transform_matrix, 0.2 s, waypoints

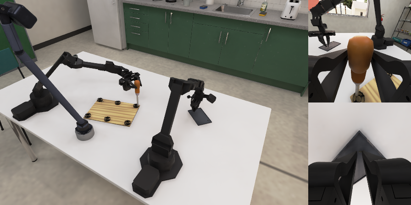R 509 -467 788, 0 0 -100, 99 11 0, 9. L 362 -131 937, -30 -94 -15, -95 30 2, 36. Camera -491 -757 1633, 68 40 -62, 52 -86 0
right matrix: -0.113 0.994 -0.004 0.509 0.994 0.113 0.001 -0.467 0.002 -0.004 -1.000 0.788; gripper: 0.009
left matrix: -0.029 -0.953 -0.302 0.362 -0.151 0.303 -0.941 -0.131 0.988 0.018 -0.153 0.937; gripper: 0.036

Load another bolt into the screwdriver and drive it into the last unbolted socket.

right matrix: 0.120 0.993 -0.005 0.508 0.993 -0.120 0.002 -0.467 0.001 -0.006 -1.000 0.788; gripper: 0.010
left matrix: -0.031 -0.953 -0.302 0.362 -0.153 0.303 -0.941 -0.130 0.988 0.017 -0.155 0.938; gripper: 0.032
